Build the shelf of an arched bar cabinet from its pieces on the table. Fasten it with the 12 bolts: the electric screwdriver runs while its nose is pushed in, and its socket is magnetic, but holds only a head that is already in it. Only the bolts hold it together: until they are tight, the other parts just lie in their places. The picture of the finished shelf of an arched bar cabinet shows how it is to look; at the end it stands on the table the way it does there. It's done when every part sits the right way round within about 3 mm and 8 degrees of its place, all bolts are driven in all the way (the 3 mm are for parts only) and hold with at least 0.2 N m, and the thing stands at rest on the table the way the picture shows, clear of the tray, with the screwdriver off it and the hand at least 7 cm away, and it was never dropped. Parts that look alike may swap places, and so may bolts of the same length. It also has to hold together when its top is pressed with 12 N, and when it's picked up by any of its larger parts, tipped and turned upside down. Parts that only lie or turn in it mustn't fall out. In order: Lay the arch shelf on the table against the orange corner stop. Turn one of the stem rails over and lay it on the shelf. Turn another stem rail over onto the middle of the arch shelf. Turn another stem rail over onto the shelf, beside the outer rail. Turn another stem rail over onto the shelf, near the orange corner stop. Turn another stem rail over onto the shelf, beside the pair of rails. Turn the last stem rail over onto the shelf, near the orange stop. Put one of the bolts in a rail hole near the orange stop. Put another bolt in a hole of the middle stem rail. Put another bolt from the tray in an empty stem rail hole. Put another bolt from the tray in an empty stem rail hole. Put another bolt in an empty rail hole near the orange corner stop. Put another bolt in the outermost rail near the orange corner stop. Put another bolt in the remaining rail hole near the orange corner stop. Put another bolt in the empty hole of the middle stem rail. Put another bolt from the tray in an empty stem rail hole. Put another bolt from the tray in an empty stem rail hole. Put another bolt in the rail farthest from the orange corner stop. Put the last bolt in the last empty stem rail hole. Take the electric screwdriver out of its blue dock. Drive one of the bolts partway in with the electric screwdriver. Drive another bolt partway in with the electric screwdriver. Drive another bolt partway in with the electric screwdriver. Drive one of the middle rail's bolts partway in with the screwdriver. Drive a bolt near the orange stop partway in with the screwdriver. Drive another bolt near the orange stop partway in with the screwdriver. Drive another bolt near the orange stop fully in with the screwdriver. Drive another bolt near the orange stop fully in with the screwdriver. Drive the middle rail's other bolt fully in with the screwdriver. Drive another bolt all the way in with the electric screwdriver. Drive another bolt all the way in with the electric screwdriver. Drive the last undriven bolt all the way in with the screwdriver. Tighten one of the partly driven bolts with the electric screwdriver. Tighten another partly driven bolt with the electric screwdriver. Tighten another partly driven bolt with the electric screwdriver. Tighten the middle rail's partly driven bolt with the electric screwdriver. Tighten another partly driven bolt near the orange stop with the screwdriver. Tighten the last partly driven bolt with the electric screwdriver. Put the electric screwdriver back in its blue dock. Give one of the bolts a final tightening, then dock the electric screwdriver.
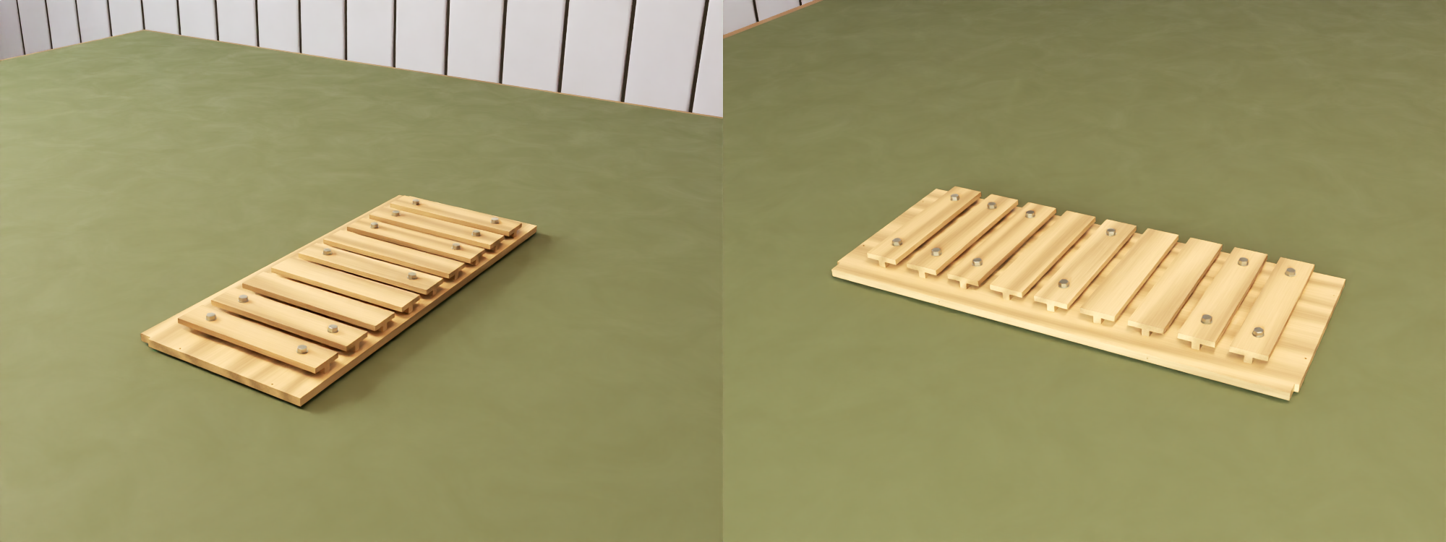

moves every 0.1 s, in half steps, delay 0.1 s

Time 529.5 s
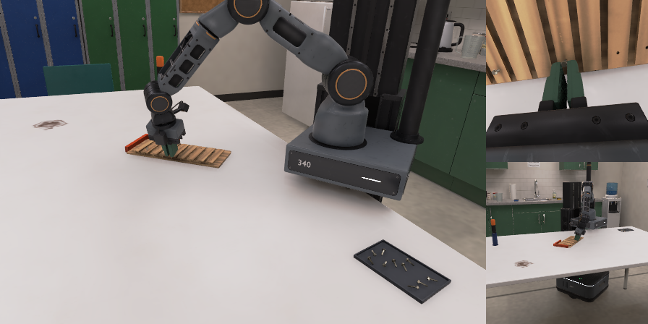C524 R449610510509594532596500473006e503502492

R499504498
R499504498
hold
R500504500
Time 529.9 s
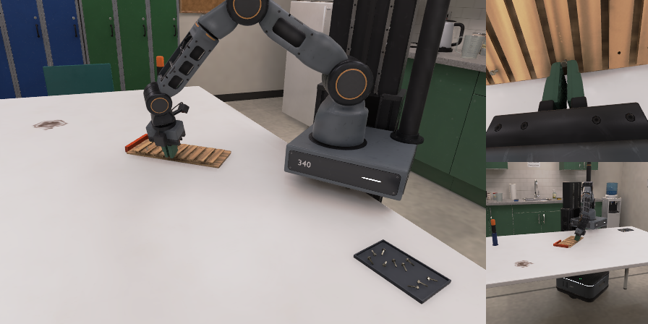C524 R448611510509594532596500473006e503502492

hold
R500504500
hold
hold
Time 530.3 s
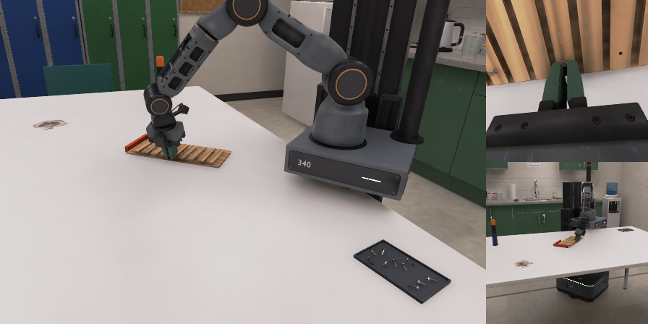C524 R448612510509594532596500473006e502503492

hold
hold
hold
hold
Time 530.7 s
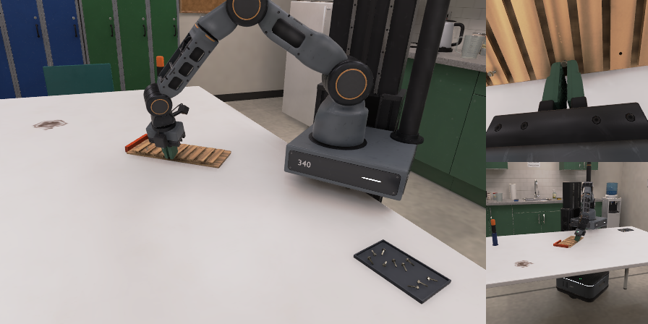C524 R448612510509594532596500473006e502503492

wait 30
R500500500500500500514
R500500500500500500504
hold
hold
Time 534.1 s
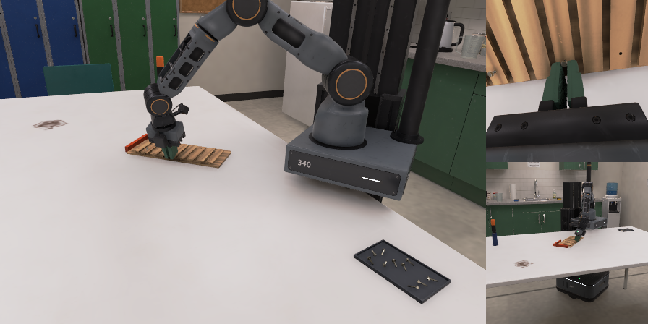C524 R448612510509594532596500473006e502503492

hold
hold
hold
hold
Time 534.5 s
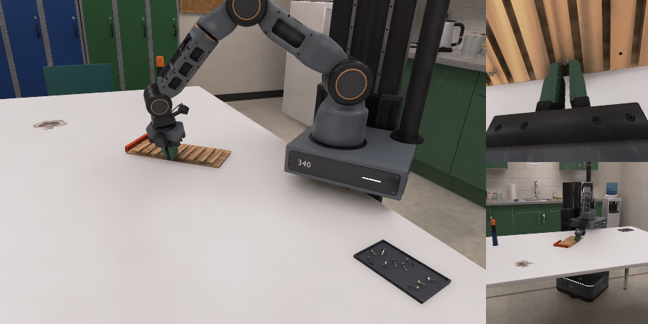C524 R448612510509594532596500473010e502503492

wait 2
R500498500
R500492500
R502486499
R502478499
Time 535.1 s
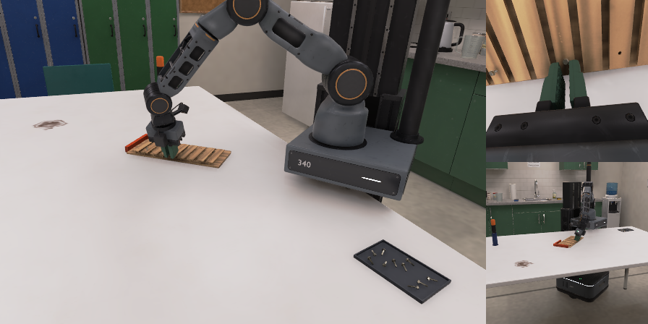C524 R449611510509594532596500473010e503502492

R499476498
R498480499
R503488497
R512494492498498499500
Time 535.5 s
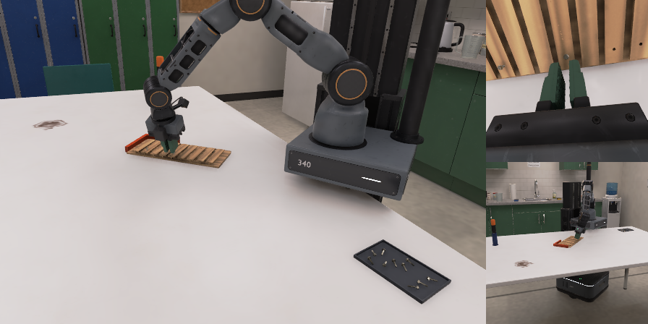C524 R449606509509594532596500473010e505499491

R526498477493494496500
R543498462489490493500
R557496447485486492511
R568494435481482491500
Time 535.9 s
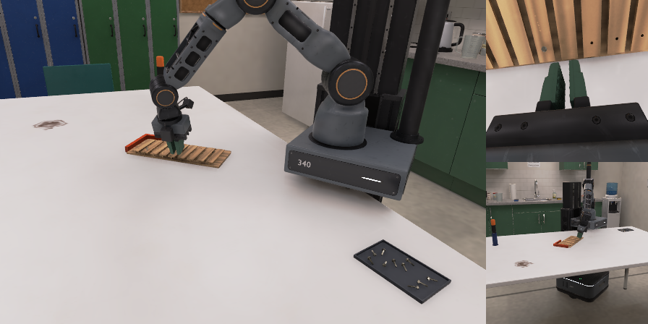C524 R457606502511596525598494480010e509494489

R574496429480482489500
R576496428479482487500
R576496428478482488500
R577494430478480488500
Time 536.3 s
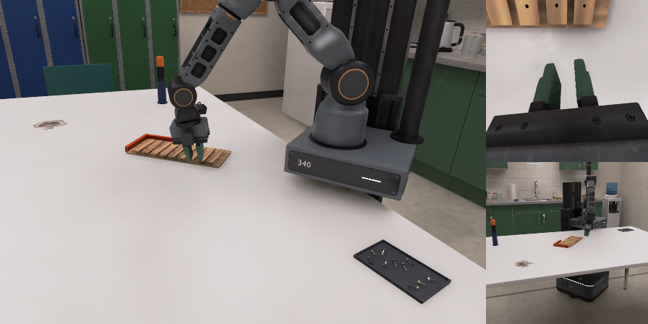C524 R474605486516598512599485496021e516487485

R577494430479480487500
R577494430479482487500
R579496430478482488500
R577496430478482490500
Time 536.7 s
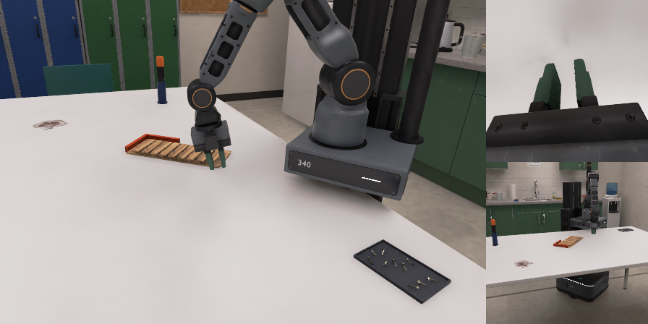C524 R491604471523597500596477513021e522482480

R577496430478482490500
R579496432479480487500
R579496432479480487500
R577496430478482488500
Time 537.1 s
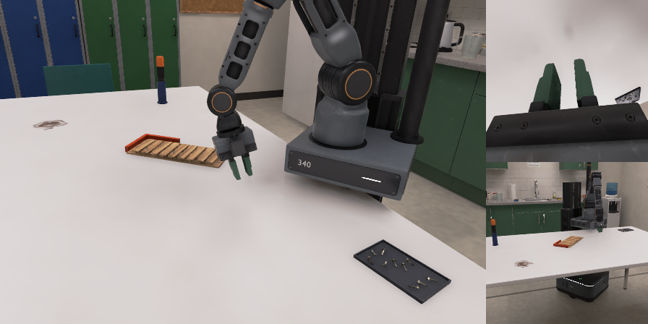C524 R508603456531594490591473531021e528480474

R577496430478482488500
R578496432478482488500
R578496432478480488500
R576496433478480488500
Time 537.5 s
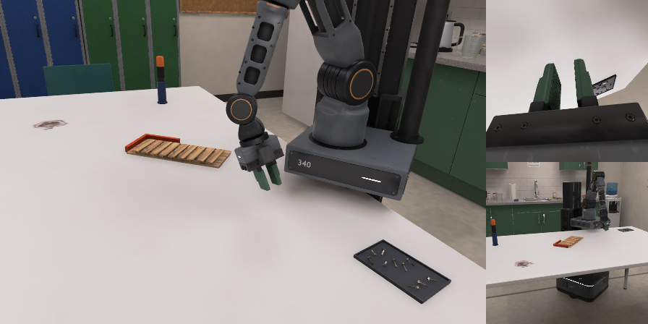C524 R525602441541589480583472548021e532479468

R576498433478482488500
R576498433479482487500
R576496433479482487500
R573496431478482488500
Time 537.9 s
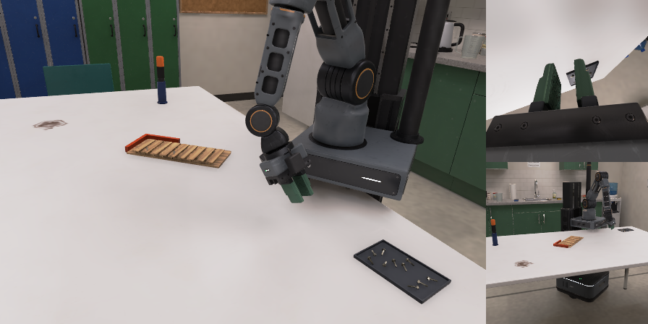C524 R541602427551582474573474563021e536480459

R574498433478480488500
R574498433478480488500
R576498433478482488500
R576500433478482488500
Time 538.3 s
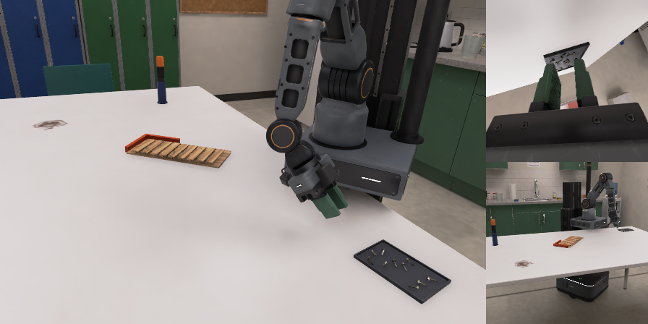C524 R558601413562573470561480576021e541484449

R576502433478482488500
R574504433478482488500
R574506433479480487500
R572506434479480487500
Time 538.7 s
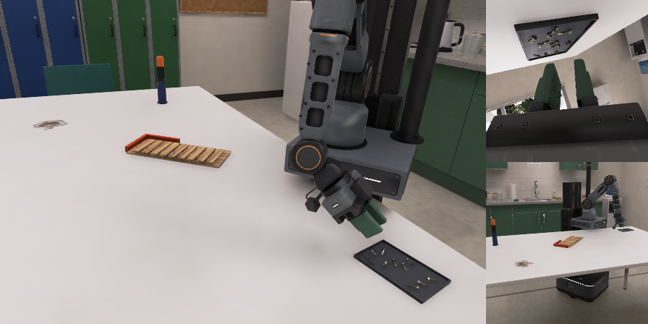C524 R574602399572562469548487587021e548490438

R570506435478482490500
R569508437480484489500
R559510446483486491500
R544514459487488491500
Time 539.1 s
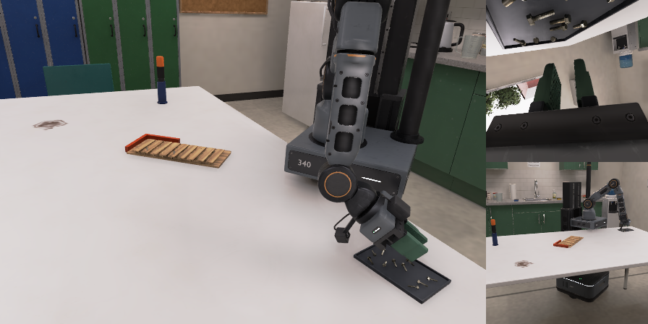C524 R589604386580553471536497593021e555497428

R527516473490492495500
R512518486
R503516497
hold
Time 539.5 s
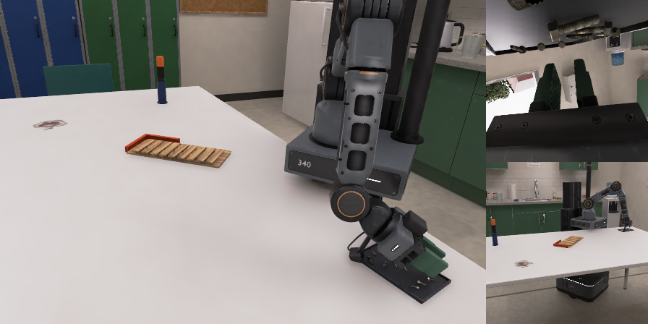C524 R592607382582550472532500595021e557502424

hold
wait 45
R499500498500500500492
R500502500500498500500
R501504502500496500500
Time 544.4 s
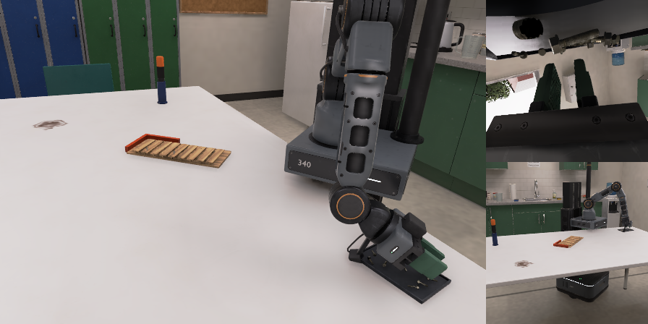C524 R592608382582550472532500595021e556503424

R502508501500494500500
R502510501500494500500
R501512502500494500500
R500510500
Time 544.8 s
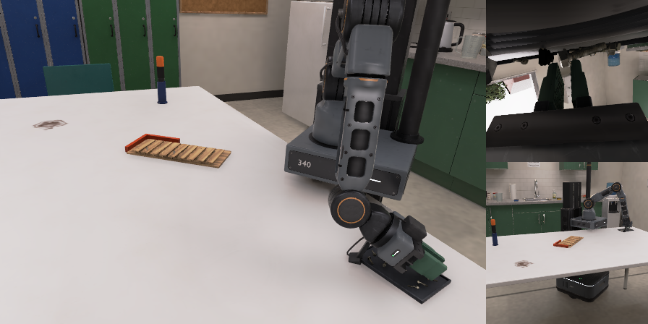C524 R593610383583550475528500596013e556505423

R499508498
hold
R500502500
hold
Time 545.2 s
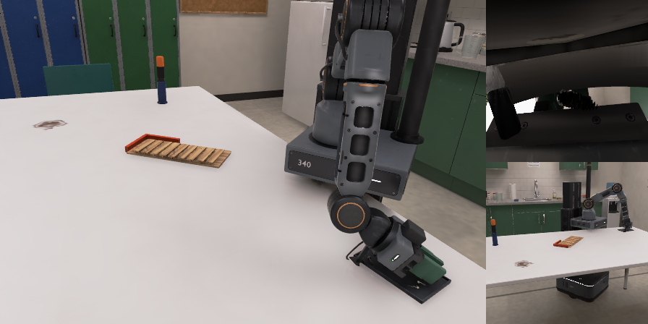C524 R593611382583550476528501596013e556506422

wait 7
R500502500
hold
R500504500
hold
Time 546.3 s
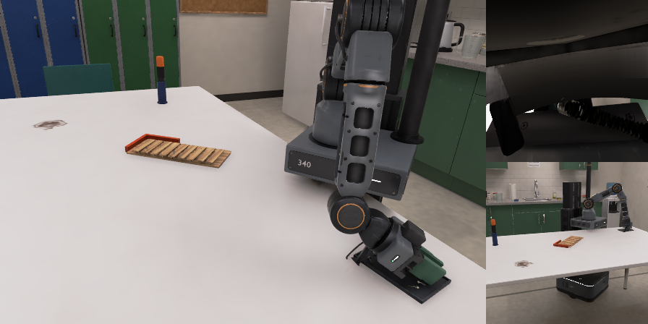C524 R593612382583550476528501596013e556507422

R500504500
R500500500
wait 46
R500500500500500500487
hold
hold
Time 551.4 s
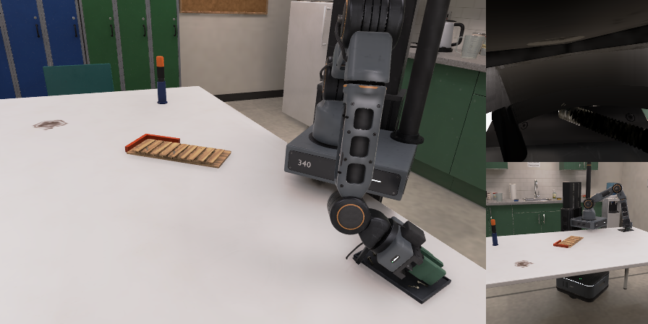C524 R593612382583550476528501596013e556507422

hold
hold
hold
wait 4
R500494500
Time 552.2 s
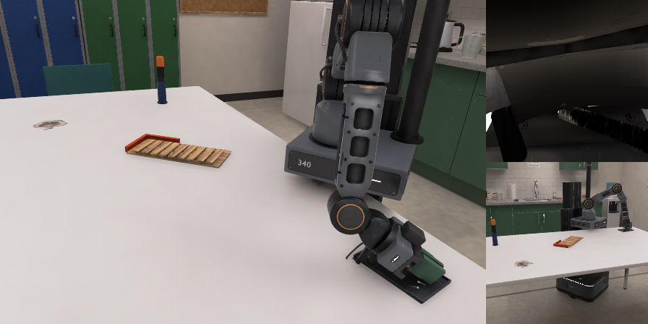C524 R593612382583550476528501596006e556507422

R500486500
R500478500
R501476502
R495482506502502499500
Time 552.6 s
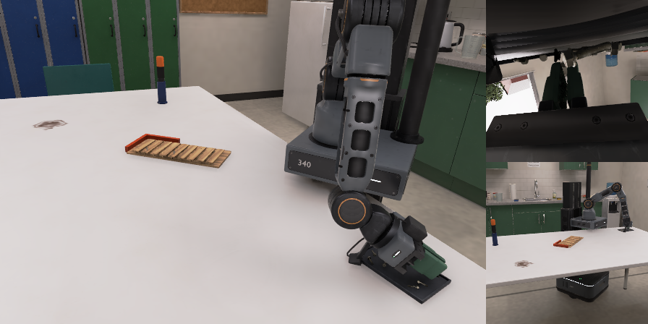C524 R593607382583550476528501596006e556503424

R489490512504504501500
R475492522507506504500
R462490539511510507500
R447486552515516508500
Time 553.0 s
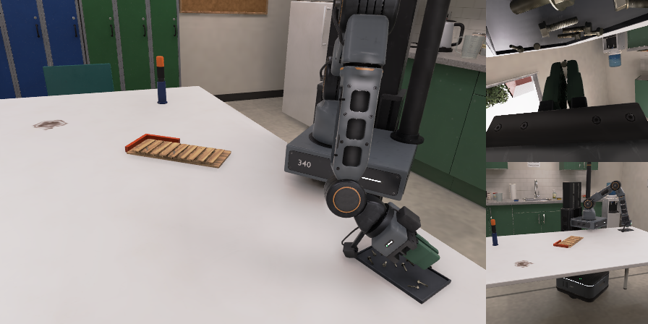C524 R588605388580553474533496594006e554498428

R437484561520518511500
R432484565522520512500
R430486565521520513500
R431488567521520513500
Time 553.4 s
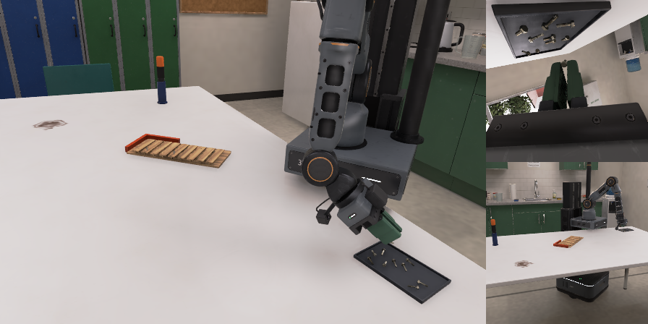C524 R573602401572564471547486587006e547489439

R431490567522520512500
R431494567522520512500
R429498568522520512500
R429500568522520512500
